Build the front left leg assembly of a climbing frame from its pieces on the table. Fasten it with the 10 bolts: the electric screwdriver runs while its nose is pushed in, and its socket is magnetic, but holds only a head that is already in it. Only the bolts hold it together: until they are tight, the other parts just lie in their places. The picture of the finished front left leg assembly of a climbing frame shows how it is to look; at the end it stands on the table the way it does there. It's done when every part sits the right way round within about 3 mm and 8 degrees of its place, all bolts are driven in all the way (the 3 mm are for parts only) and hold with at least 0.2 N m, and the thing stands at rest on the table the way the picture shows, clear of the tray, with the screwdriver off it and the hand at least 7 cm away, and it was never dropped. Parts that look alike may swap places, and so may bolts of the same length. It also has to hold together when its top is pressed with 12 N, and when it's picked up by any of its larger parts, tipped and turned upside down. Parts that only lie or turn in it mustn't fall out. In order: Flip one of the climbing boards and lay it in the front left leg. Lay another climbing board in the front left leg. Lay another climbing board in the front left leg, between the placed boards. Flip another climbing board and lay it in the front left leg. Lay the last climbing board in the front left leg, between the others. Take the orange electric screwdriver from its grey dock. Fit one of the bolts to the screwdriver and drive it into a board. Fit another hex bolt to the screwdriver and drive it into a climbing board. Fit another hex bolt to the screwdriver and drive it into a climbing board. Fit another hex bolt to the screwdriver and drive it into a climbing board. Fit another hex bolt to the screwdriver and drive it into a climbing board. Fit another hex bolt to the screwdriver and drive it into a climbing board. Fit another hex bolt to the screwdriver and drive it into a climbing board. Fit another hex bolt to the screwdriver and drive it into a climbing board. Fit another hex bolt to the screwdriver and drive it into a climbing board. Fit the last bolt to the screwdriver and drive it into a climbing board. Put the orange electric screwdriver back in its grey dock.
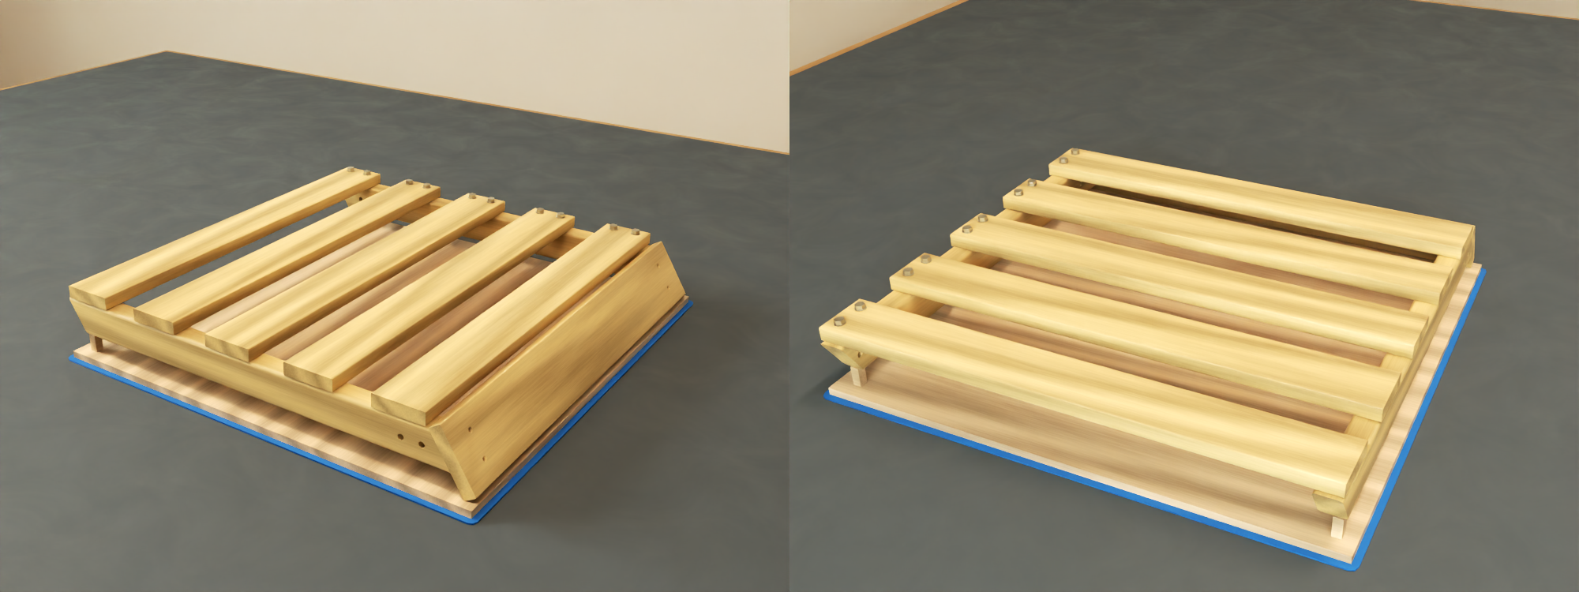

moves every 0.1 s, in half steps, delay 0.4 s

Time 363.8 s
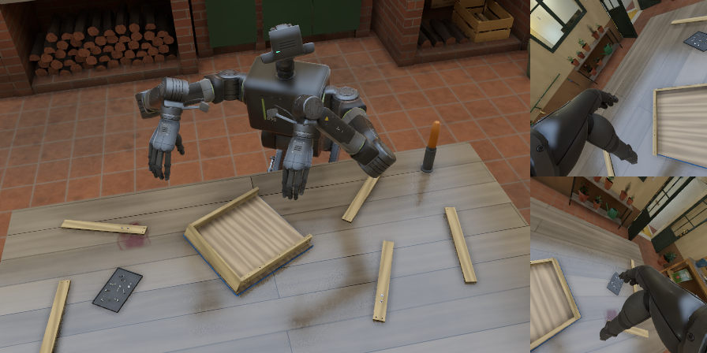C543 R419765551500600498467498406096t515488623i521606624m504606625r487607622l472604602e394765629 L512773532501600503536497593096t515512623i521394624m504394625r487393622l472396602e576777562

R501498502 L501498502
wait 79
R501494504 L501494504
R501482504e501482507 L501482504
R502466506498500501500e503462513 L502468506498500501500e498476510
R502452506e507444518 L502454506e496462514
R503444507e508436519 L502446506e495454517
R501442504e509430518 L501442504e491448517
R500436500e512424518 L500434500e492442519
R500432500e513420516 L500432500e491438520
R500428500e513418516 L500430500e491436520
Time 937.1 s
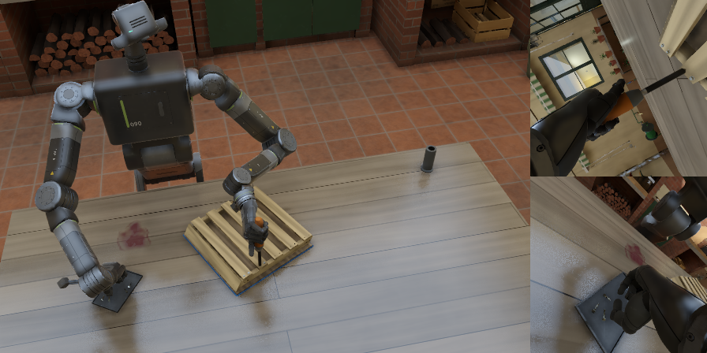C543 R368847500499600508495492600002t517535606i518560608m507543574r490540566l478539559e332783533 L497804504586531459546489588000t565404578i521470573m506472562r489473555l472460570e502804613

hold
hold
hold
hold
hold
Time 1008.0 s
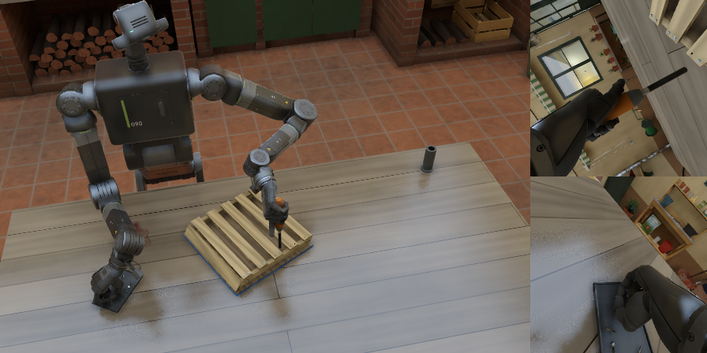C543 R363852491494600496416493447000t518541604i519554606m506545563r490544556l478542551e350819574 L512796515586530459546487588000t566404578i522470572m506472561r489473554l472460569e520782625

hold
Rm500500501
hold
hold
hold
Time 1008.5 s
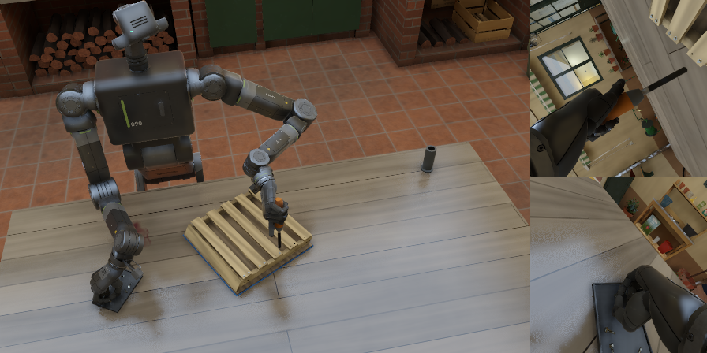C543 R362852491494600496416492447000t518541605i519554607m506544566r490542558l478540553e350819574 L512796515586530459546487588000t566404578i522470572m506472561r489473554l472460569e520782625

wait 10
Rt501501500
hold
hold
hold
Rt500502500
Ri501496498m500500499
Rt500503499m500501498r500501499l501501499
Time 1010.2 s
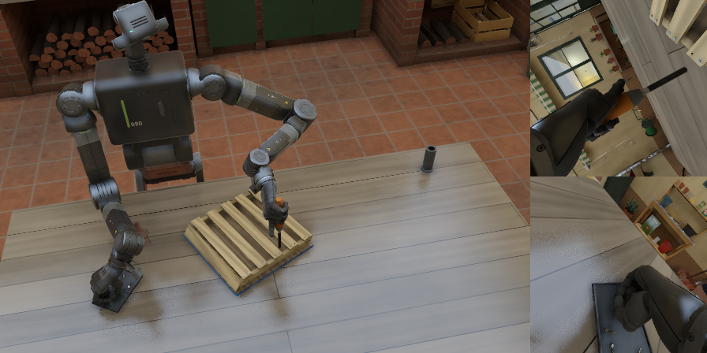C543 R362852491494600496416492447000t518541605i519554607m507544567r490542559l478540554e350819574 L512796515586530459546487588000t566404578i522470572m506472561r489473554l472460569e520782625

Rr500501498
Rm500501498l500501498
hold
hold
hold
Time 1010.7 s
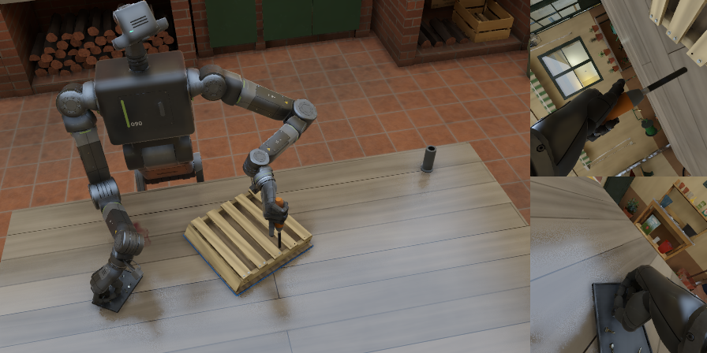C543 R362852491494600496416492447000t518540605i519554606m507544565r490542559l479541553e350819574 L512796515586530459546487588000t566404578i522470572m506472561r489473554l472460569e520782625

Re553500524
hold
R500500503t500504499
Rr499500499
R497500500
Rt500504498m500500499
hold
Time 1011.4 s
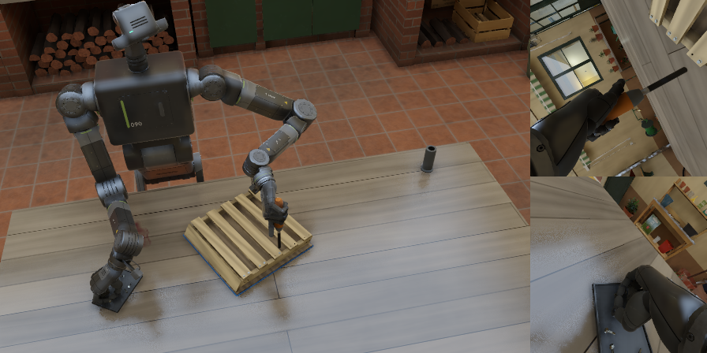C543 R362852491494600496416493447000t518540605i519554606m507545564r490542557l478541552e357819577 L512796515586530459546487588000t566404578i522470572m506472561r489473554l472460569e520782625

hold
hold
hold
R498498501 L497492500
R498494501e492500496 L494482499
R498490501i500495498 L482472494
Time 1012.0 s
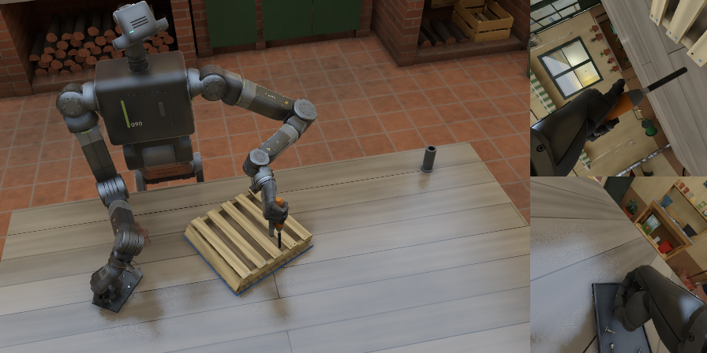C543 R362852491494600496416493447000t518541605i519554607m507545563r489542557l478541552e357819578 L512796515586530459546487588000t566404578i522470572m506472561r489473554l472460569e520782625

R497484500500498500500r500501499l500500499e483500491 L460466486500502503500
R498482501501490494500t501505498e467504491 L434472476498504507500
R498480504501476489500i501495497e444508494 L410482467498504510500
R499484508503462482500e416510501 L392492461496506514500
R499484511503446475500e388508500 L385496459492510519500
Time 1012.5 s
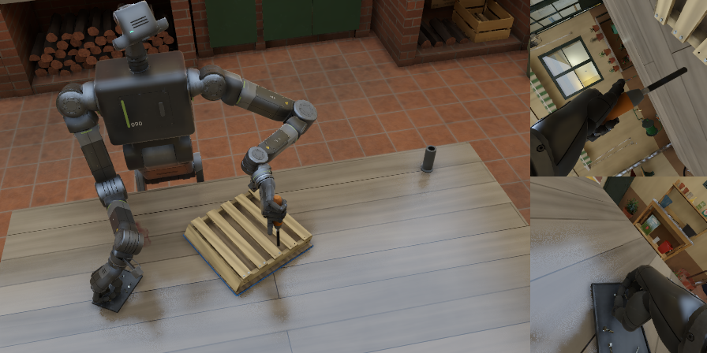C543 R362851492494600496416493447000t518541605i519553607m507545563r489542557l478541552e356819577 L510792514586530459546487588000t566404578i522470572m506472561r489473554l472460569e520782624

R500486516501438469500e370500504 L390500465492514525500
R501486517498436466500 L389506476490514526500
R504486517494438461500e401494530 L388510488490514526500
R505490516491442453500 L383516494490514526500
R503494516489448448500 L383516498490516526500
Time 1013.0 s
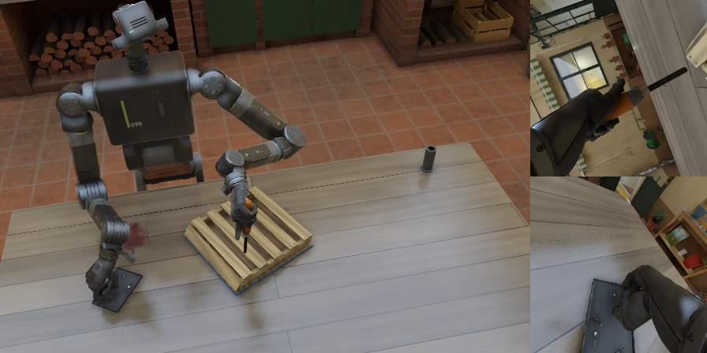C543 R362847492509600498436504423000t518541606i519553607m507545563r490543556l478541551e338821576 L485790505579538452553497585000t566404578i522470572m506472561r489473554l472460569e509795608

R503498516489456442500t500505497 L382516500490516526500
R503500516488462438500 L385516497490514526500
R503502516486466434500e450488537 L387520493490514526500
R500502513484474441500e477496532 L390530488490514526500
R498500510485482453500 L396542486491516527500
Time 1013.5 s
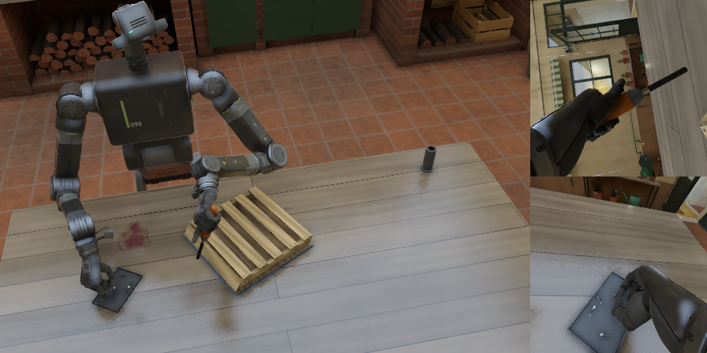C543 R365846496545589505485513402000t519541606i519553607m507545563r490543556l478541551e313819584 L456794502562549439562517577000t566404578i522470572m506472561r489473554l472460569e493807600

R499500506489490470500 L402554483490516529500e445524518
R500500503494496487500 L408562481488516527500
R502498499498500494500 L415562481490514523500
L425560483492512519500
L443548487496508514500
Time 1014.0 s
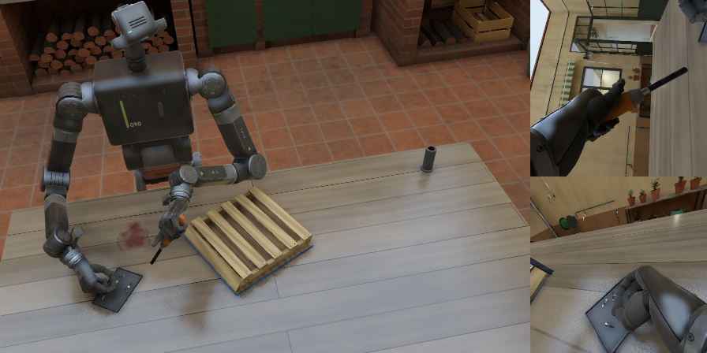C543 R367847499579560512514501401000t518541606i519553607m507545563r490543556l478541551e303817592 L427803499542556428564537567000t566404578i522470572m506472561r489473554l472460569e475817600

L465532492
L485514497
hold
L501500502
hold
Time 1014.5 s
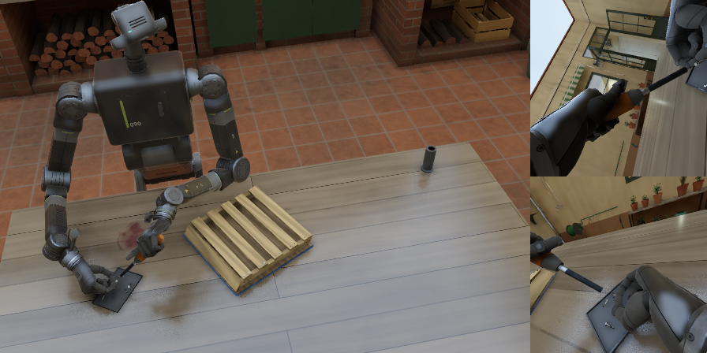C543 R366847499581557511515498401000t518541606i519553607m507545563r490543556l478541551e304817593 L406818494526556421563552558000t566404578i522470572m506472561r489473554l472460569e460822605

hold
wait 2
Le523494481
Le545484464
Le558474451
Le556468448
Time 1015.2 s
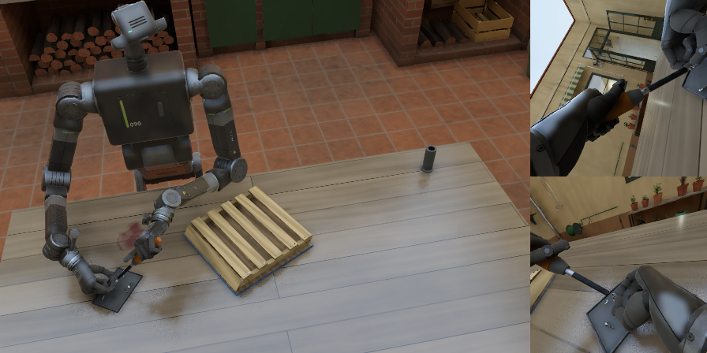C543 R367847499581557511515498401000t518541606i519553607m507545563r490543556l478541551e304817593 L405819494525556421563552558000t566404578i522470572m506472561r489473554l472460569e457823606

Le552466446
Le546464448
L503498500
R501498502 Le513488484
hold
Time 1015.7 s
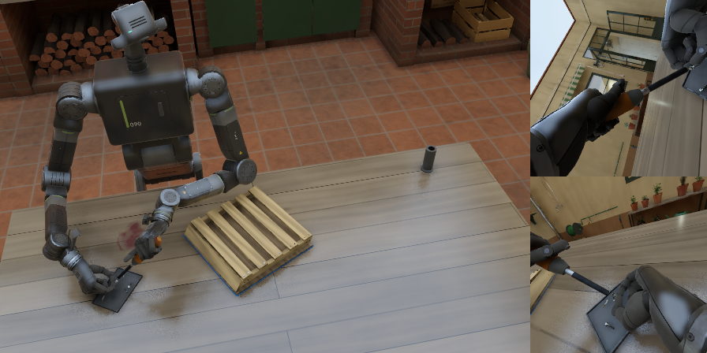C543 R367847499581557511515498401000t518541606i519553607m507545563r490543556l478541551e304817593 L405819494526556421563552557000t566404578i522470572m506472561r489473554l472460569e468818597

hold
hold
hold
hold
hold
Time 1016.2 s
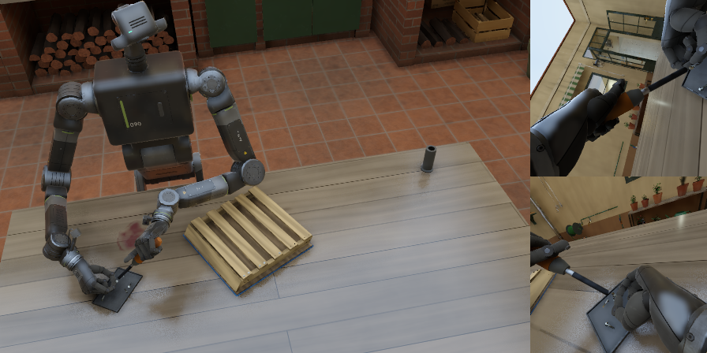C543 R367847499581557511515498401000t518541606i519553607m507545563r490543556l478541551e304817593 L405819494526556421563552558000t566404578i522470572m506472561r489473554l472460569e474813590

hold
hold
hold
hold
Ri501494497
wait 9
Rt500505497
hold
hold
hold
L502498499
L502502496
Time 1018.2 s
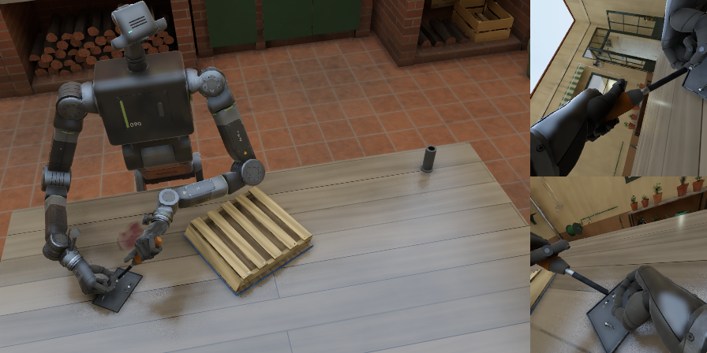C543 R367847499581557511515498401000t518541606i519553607m507545563r490543556l478541551e304817593 L405819494525556421563552558000t566404578i522470572m506472561r489473554l472460569e474813590

L502504496
L500504497
L497504500
L496504501
hold
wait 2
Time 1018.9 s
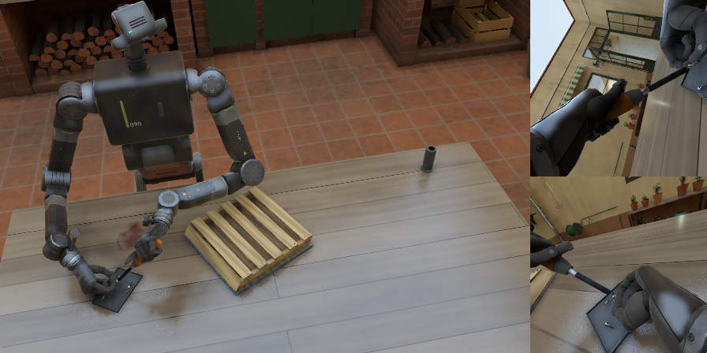C543 R367847499581557511515498401000t518541606i519553607m507545563r490543556l478541551e304817593 L405820493525556421563552558000t566404578i522470572m506472561r489473554l472460569e473813590

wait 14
L500498500
L497498500
L497498500
L498500501
hold
L501500502
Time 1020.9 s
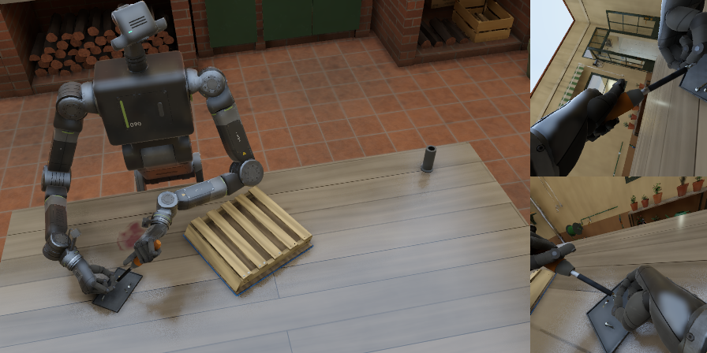C543 R367847499581557511515498401000t518541606i519553607m507545563r490543556l478541551e304817593 L404821493526556421563552558000t566404578i522470572m506472561r489473554l472460569e473814590

hold
L503500500
L502500499
L499498498
L497496500
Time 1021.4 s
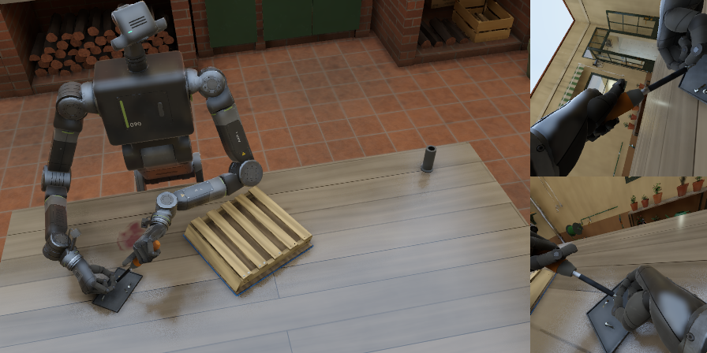C543 R366847499581557511515498401000t518541606i519553607m507545563r490543556l478541551e304817593 L404822493526556421563552558000t566404578i522470572m506472561r489473554l472460569e472814590

L498496504
L499498506
L501500504
L504502502
hold
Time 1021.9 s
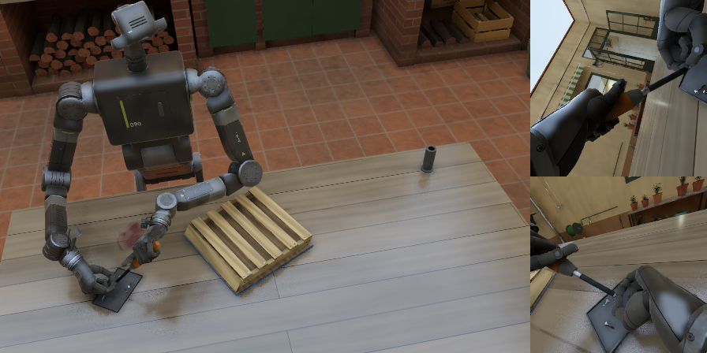C543 R366847499581557511514498401000t518541606i519553607m507545563r490543556l478541551e304817593 L404822492525556421563552558000t566404578i522470572m506472561r489473554l472460569e472814590

L504500499
L503496497
L502494499
hold
L500496503
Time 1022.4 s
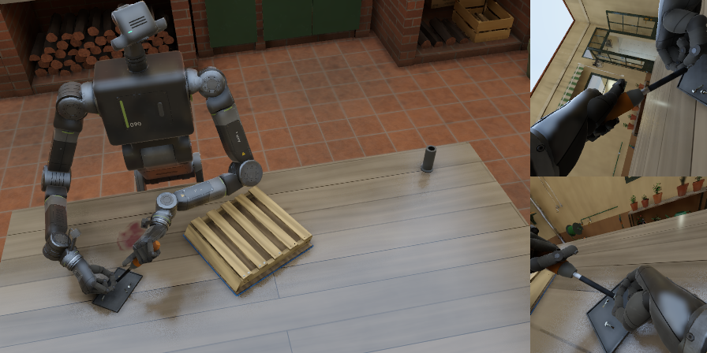C543 R367847499581557511515498401000t517541606i519553608m507545563r490543556l478541551e304817593 L404822493525556421563552558000t566404578i522470572m506472561r489473554l472460569e472814591

L500498503
L501500502
hold
hold
hold
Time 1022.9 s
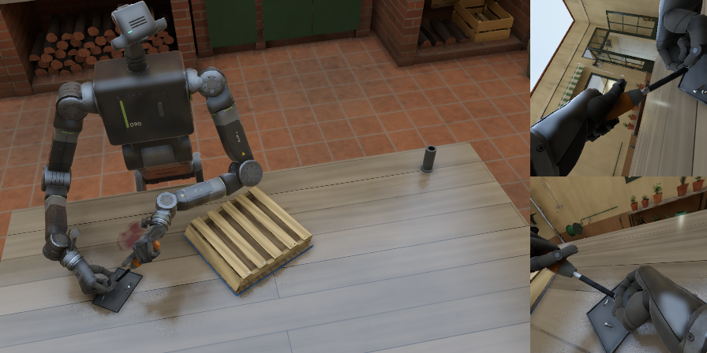C543 R367847499581557511515498401000t517541606i519553608m507545563r490543556l478541551e304817593 L404822493525556421563552558000t566404578i522470572m506472561r489473554l472460569e472814590

hold
hold
hold
hold
Ri501494496
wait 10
Rt501505498
hold
hold
hold
L500498500
L499496498493506498500
L495494497485514497500
L496494495480518498500
L495494497480520498500
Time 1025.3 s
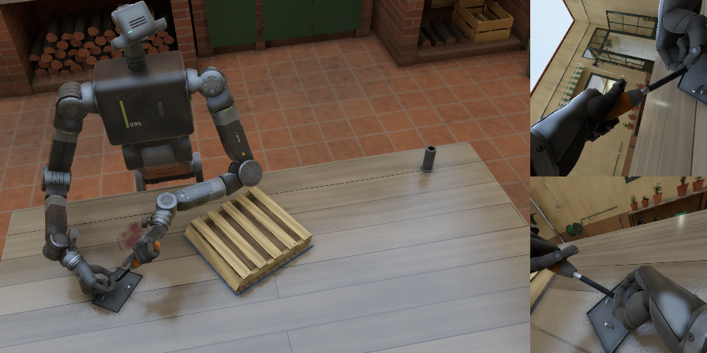C543 R367847499581557511515498401000t518541606i519553608m507545563r490543556l478541551e304817593 L404822493525556421563552558000t566404578i522470572m506472561r489473554l472460569e472814590

L495494497480520498500
L495492497479520496500
L495492497479520496500
L496492498480520498500
L500498500494506499500
